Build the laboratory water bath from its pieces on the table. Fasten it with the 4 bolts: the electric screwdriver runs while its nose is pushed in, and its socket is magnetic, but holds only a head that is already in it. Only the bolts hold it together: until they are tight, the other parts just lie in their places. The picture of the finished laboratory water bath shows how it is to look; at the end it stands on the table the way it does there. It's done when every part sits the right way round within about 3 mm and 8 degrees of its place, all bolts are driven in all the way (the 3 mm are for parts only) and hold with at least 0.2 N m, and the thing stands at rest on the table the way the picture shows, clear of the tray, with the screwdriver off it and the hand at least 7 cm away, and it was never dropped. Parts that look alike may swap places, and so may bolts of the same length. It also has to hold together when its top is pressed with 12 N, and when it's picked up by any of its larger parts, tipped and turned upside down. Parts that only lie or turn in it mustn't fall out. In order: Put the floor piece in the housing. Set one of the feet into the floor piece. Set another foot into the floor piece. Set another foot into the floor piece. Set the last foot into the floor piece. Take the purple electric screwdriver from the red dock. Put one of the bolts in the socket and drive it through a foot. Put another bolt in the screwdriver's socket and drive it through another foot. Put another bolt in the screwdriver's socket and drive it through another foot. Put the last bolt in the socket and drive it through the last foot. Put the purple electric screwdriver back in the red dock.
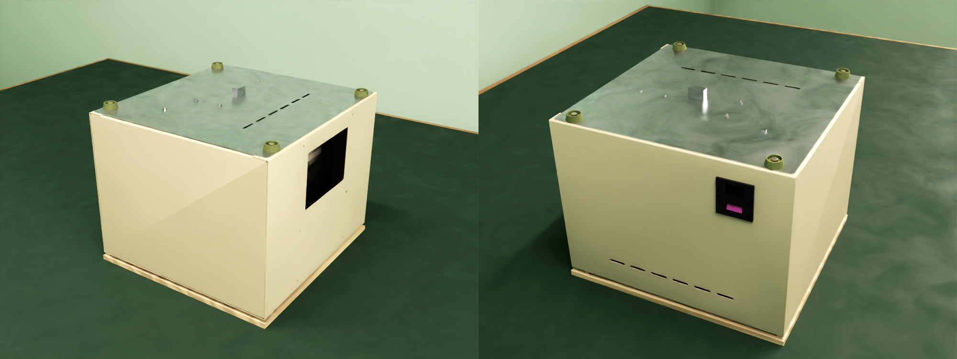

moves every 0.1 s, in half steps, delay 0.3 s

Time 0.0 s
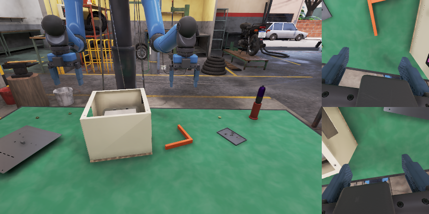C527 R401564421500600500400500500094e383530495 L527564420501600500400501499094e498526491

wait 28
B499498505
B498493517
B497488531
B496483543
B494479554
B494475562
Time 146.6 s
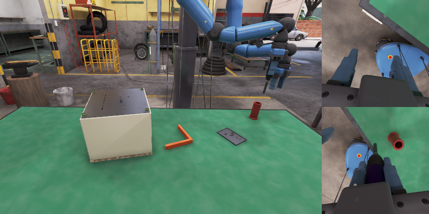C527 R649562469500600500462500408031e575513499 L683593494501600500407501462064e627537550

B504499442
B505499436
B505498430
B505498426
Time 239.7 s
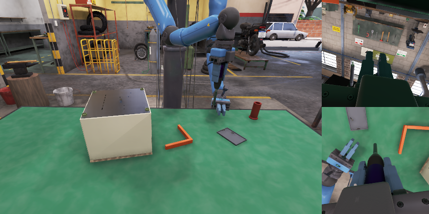C527 R559554416501600499417500444031e512518479 L579602429476500403597500476012e587538534

R416466462486518493500 L504500502
R417468460487516495500
R416472462488516496500 L501500503
R415474464490516497500
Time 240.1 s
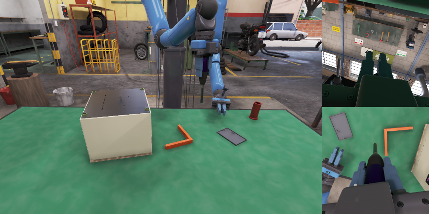C527 R540547408506599488410500456031e502522479 L580602429476500403597500476012e587538534

R413474464492516498500 L501498503
R411474464494516499500 L501498503
R410476465493516501500 L501500503
R412478466495516502500 L501500503
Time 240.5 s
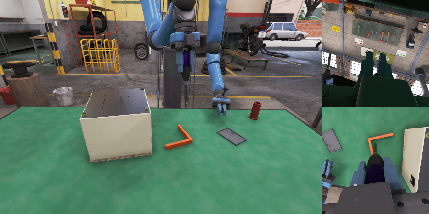C527 R524542400507598480406500466031e496523478 L580602429476500403597500476012e587538534

R413478464497516501500 L503500504
R413478464500516500500 L504500502
R413482467502516501500
R412484466504516502500 L502498501
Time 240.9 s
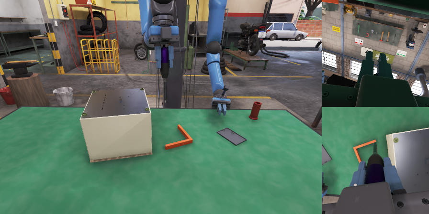C527 R504537393505597475402499478031e488522475 L580602430476500403597500476012e587538535

R409488467506516501500 L503498504
R409490467511518501500 L503498504
R409494467515518501500
R409496467519518498500 L501498503
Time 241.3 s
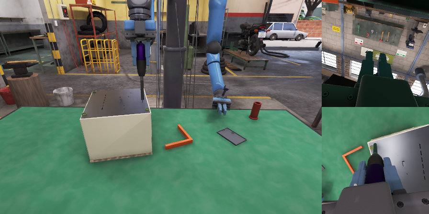C527 R481533384501597477400499492031e479515465 L581602430476500403597500476012e587538535

R411498468521518497500 L503500504
R410500470521520499500
R412506471514522498500 L502498501
R422512472507520499500 L502498501
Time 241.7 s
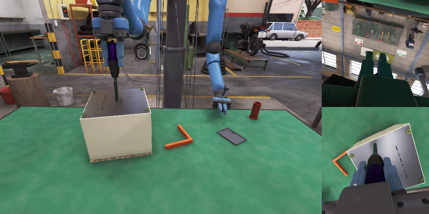C527 R464533377500599488400500504031e471506457 L581602431476500403597500476012e587538536

R436518476502516501500 L501500503
R457518483499512502500
R480514490
R496506495500502500500
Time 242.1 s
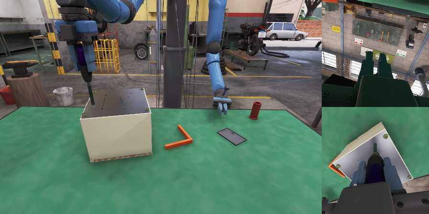C527 R444535370501600501402500520031e461489447 L582602431476500403597500476012e587538536

R501500498
hold
hold
L499498502
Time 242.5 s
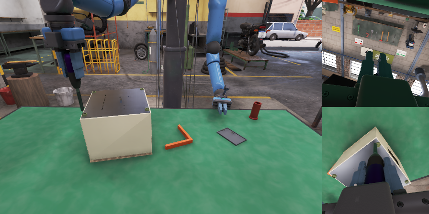C527 R438538368500600501403500525031e458483445 L582602431476500403597500476012e587538536

hold
hold
hold
hold
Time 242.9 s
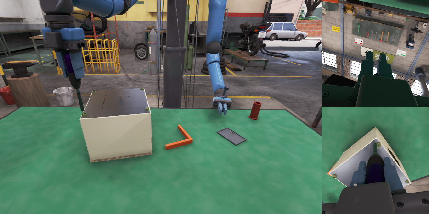C527 R438538368500600501403500525031e458483445 L582602431476500403597500476012e587538536

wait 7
R499498502
R496498507
R495500513
R495506515
R495508515
R495506511
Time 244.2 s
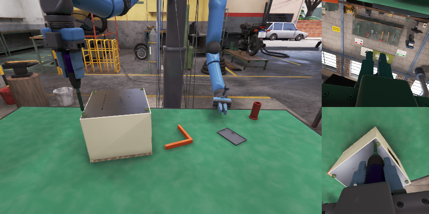C527 R438539369500600501403500525031e458485446 L582602431476500403597500476012e587538536

R498502504
hold
R502498501
hold
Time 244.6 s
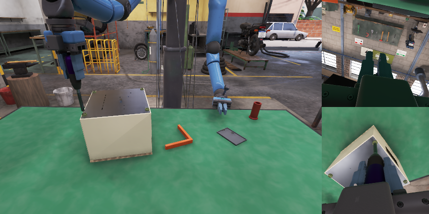C527 R436540371500600501403500525031e457488448 L582602431476500403597500476012e587538536

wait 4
R502500501
R502504501
R502506501
R500502500
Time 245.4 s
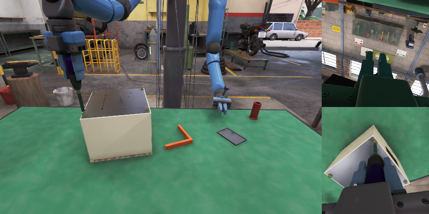C527 R437541371500600501403500525031e457488448 L582602431476500403597500476012e587538536

hold
hold
hold
hold
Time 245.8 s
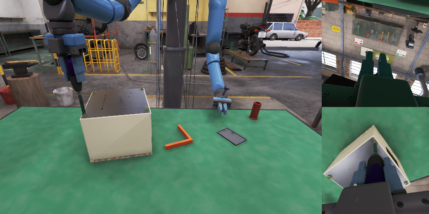C527 R437542371500600501403500525031e458488448 L582602431476500403597500476012e587538536

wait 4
R501500503
R501502503
R501502503
hold
hold
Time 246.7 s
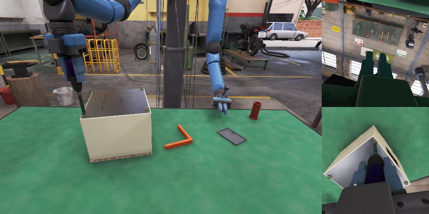C527 R437543371500600501403500525031e458489448 L582602431476500403597500476012e587538536

hold
R500498500
hold
hold
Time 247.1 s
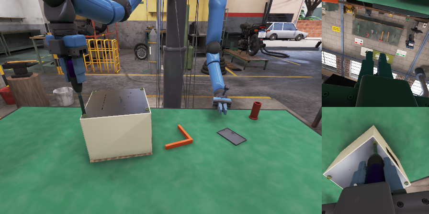C527 R437543371500600500403500525031e458489448 L582602431476500403597500476012e587538536

hold
R501502503
R501508503
R501512503
R499514502
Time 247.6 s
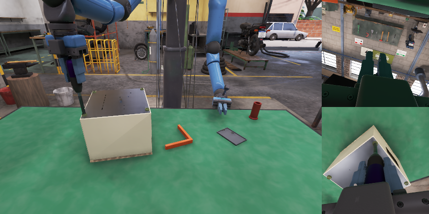C527 R437543371500600501403500525031e458489448 L582602431476500403597500476012e587538536

R500514500
hold
R499512502
R499514502
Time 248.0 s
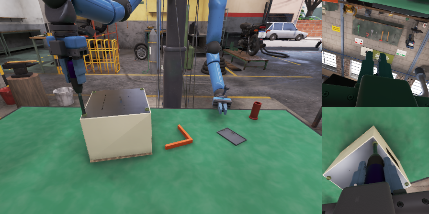C527 R437544371500600500403500525031e458489448 L582602431476500403597500476012e587538536

hold
hold
hold
R500514500
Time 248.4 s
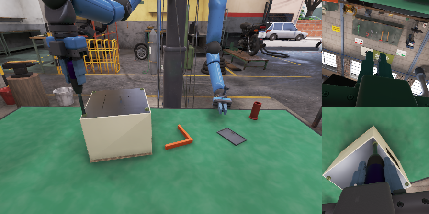C527 R437544371500600500403500525031e457489448 L582602431476500403597500476012e587538536

hold
R501516503
hold
hold
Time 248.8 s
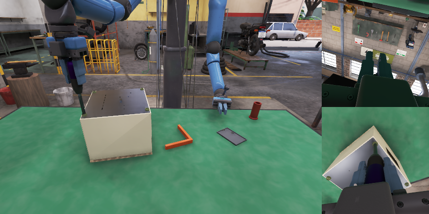C527 R437544371500600500403500525031e457489448 L582602431476500403597500476012e587538536

hold
R500514500
hold
hold
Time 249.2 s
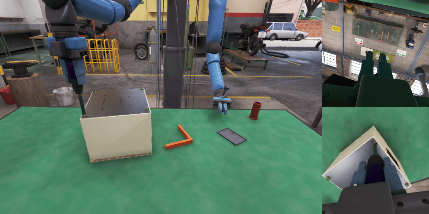C527 R437544371500600500403500525031e458489448 L582602431476500403597500476012e587538536

hold
hold
hold
hold
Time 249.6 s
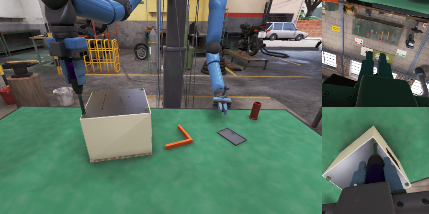C527 R437544371500600500403500525031e458489448 L582602431476500403597500476012e587538536

hold
R499514502
hold
hold
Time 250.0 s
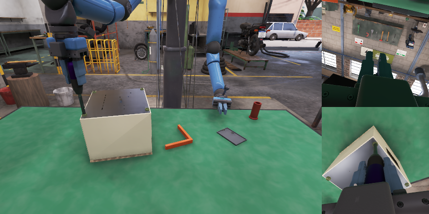C527 R437545371500600500403500525031e458489448 L582602431476500403597500476012e587538536

hold
R500514500
hold
R501514503
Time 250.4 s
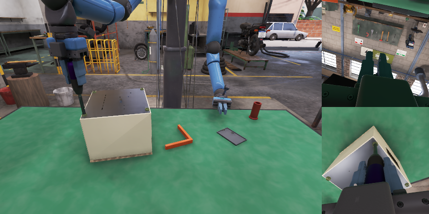C527 R437545371500600500403500525031e458489448 L582602431476500403597500476012e587538536

R501516503
hold
hold
hold
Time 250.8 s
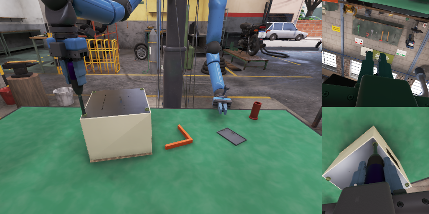C527 R437545371500600500403500525031e458489448 L582602431476500403597500476012e587538536

hold
hold
hold
R499516502
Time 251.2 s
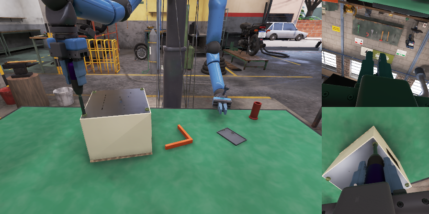C527 R437545371500600500403500525031e458489448 L582602431476500403597500476012e587538536

hold
hold
hold
R500516500
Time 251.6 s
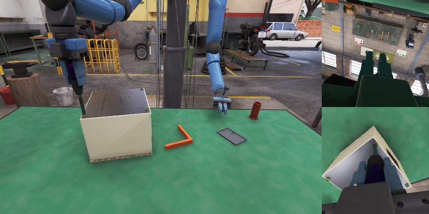C527 R437545371500600500403500525031e458489448 L582602431476500403597500476012e587538536

hold
hold
hold
R499516502
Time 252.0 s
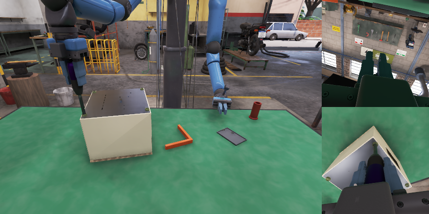C527 R437545371500600500403500525031e458489448 L582602431476500403597500476012e587538536

hold
R499518502
hold
R500516500
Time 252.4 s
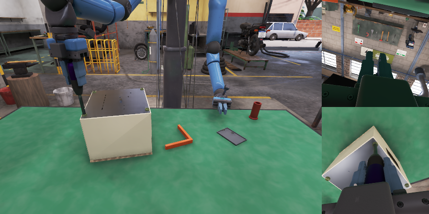C527 R437545371500600500403500524031e457489448 L582602431476500403597500476012e587538536

hold
hold
hold
hold
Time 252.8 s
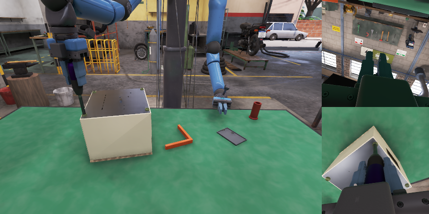C527 R437545371500600500403500525031e457489448 L582602431476500403597500476012e587538536

hold
hold
hold
R499518502
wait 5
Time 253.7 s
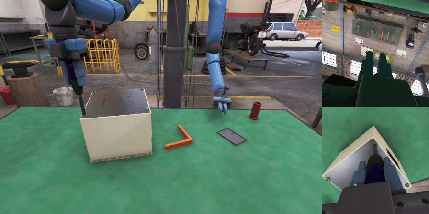C527 R437545371500600500403500525031e457489448 L582602431476500403597500476012e587538536

hold
hold
hold
hold
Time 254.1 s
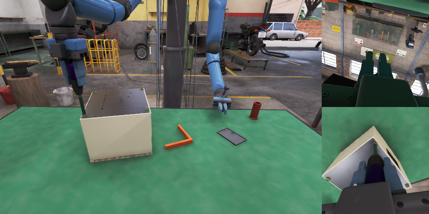C527 R437545371500600500403500525031e457489448 L582602431476500403597500476012e587538536

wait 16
L499500497500500500504
R502512501 L499500497499502497500
R502502501 L499500497497506492500
R507488504501498498500 L500500500495512484500
R519472507501496498500 L501498503490518475500
R542460515501490498500 L502496505486524466500
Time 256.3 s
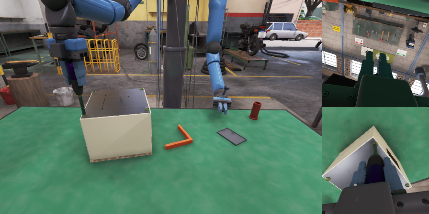C527 R437545371500600500403500525031e458489448 L582602431476499403597499476012e587538536

R562456520498484499500 L504496506483528458500
R577468526492480503500 L504498509482532455500
R587478528487476503500 L504500509482534455500
R589490527485476503500 L504502506483534453500
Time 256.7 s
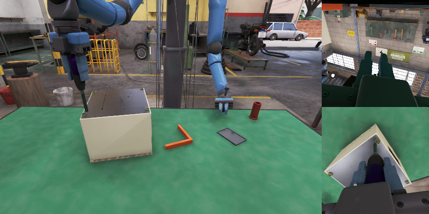C527 R441540372501600500402501521031e460493450 L582601431463498407591479464016e588538532

R589498527481478502500 L503500504482534452500
R590502530481480502500 L502502505482534452500
R589504532486480502500 L505504507483534453500
R589506532491482500500 L508504506483534453500
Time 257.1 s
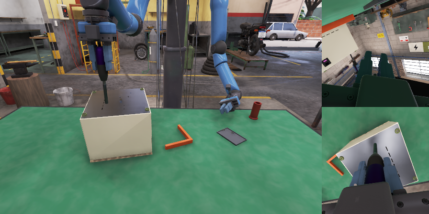C527 R462535379499599489400499503031e472510460 L583602434439505421562440449016e595537523

R587508531494482499500 L511506505483534453500
R586510530494482499500 L512508506485534454500
R587512531496482498500 L513506505487534455500
R588514534501482498500 L515506505487532455500
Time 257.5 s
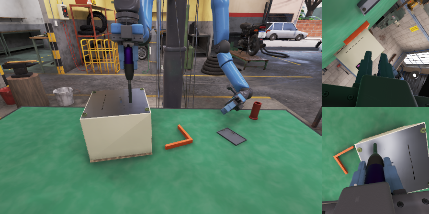C527 R479536385500598479401498490031e479517467 L584603435426518435527420447016e597536521

R589514536503482499500 L517508506488532453500
R588516538503484499500 L519508507490534454500
R587518540504484500500 L522508505491534455500
R586520539506484501500 L529508501493532456500
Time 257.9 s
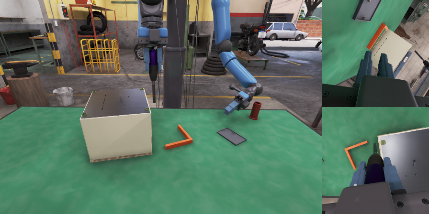C527 R499539391504597477403498476031e487521474 L588604436421539452484412455016e599535519

R584518538506484501500 L531510500495532457500
R585518536508484502500 L534508499496532455500
R586518537510484503500 L537508498498530456500
R586520537510482503500 L537508498499530457500
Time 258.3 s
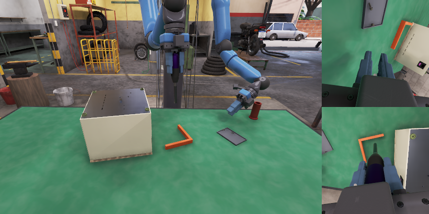C527 R518544400506598481407498464031e494523478 L593606437429562468445422470016e598535518

R586522537512484504500 L542508497499530457500
R585522536511484505500 L547508497502528456500
R583520535511484505500 L549508496504526457500
R583520535511484505500 L550506494506526458500
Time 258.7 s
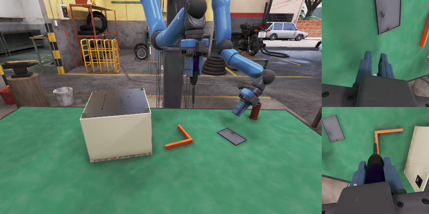C527 R540549409505599490413499451031e504522480 L602608436451585483415449491016e598534514

R586518535507484504500 L550506494508524457500
R581516535504484502500 L547504495508520462500
R571514532502486501500 L542502497506516470500
R554512525502488501500 L530502498505510478500
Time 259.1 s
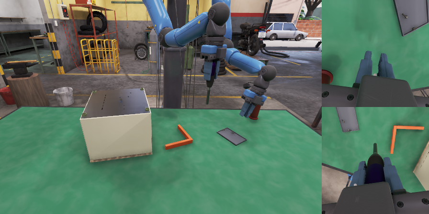C527 R557554416501600498419500442031e512518480 L612610435475596492403475507016e598533511

R535506515500492500500 L520500497503506486500
R519502507 L510500498502504492500
hold
hold
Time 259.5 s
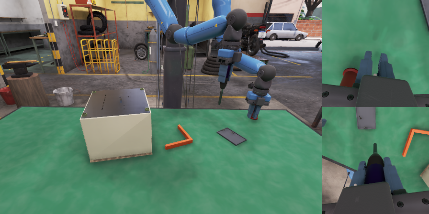C527 R572558422499600501426500433031e520514480 L621611434498600499402498519016e597532507

hold
hold
hold
B500500494
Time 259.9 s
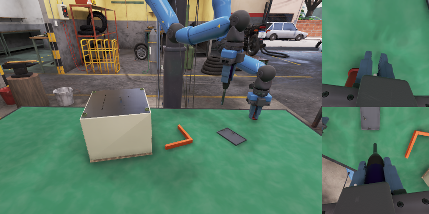C527 R575558423500600500426500432031e521514481 L623611433501600500402501521016e597532507

B500500480
B500500463
B500500449
B501499442
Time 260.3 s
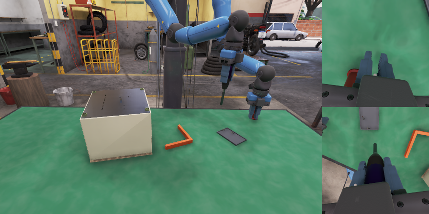C527 R572558422500600500425500434031e519514481 L620611431501600500403501523016e596532505

B501499443
B500500452
B500500466
B500500484
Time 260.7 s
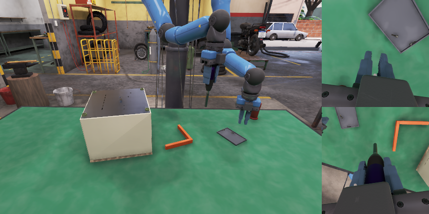C527 R548558416500600500415500448031e507514484 L598611417501600499408501539016e587532494

hold
hold
hold
hold
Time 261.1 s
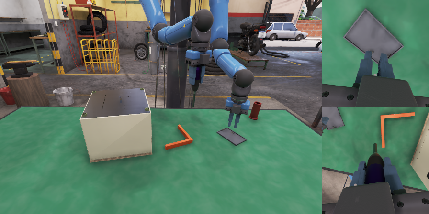C527 R540558416500600500412500453031e503514485 L589611414501600499411501545016e583532491

hold
hold
hold
hold
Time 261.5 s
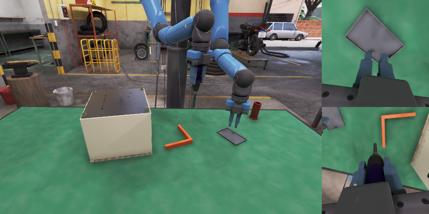C527 R540558416500600500412500453031e503514485 L589611414501600499411501545016e583532491

hold
hold
hold
hold
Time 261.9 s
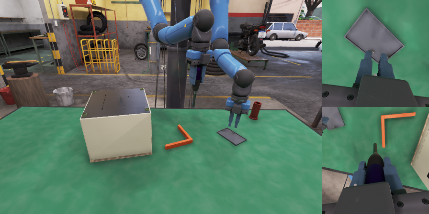C527 R540558416500600500412500453031e503514485 L589611414501600499411501545016e583532491

hold
hold
hold
hold
hold
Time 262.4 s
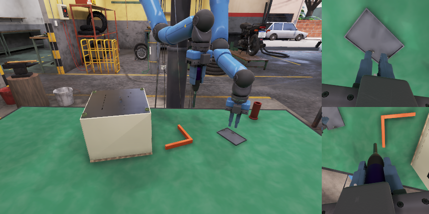C527 R540558416500600500412500453031e503514485 L589611414501600499411501545016e583532491

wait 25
L500500500500500500503
L501504503
L501510503
L503520504500500500497
L504530506
L505532507
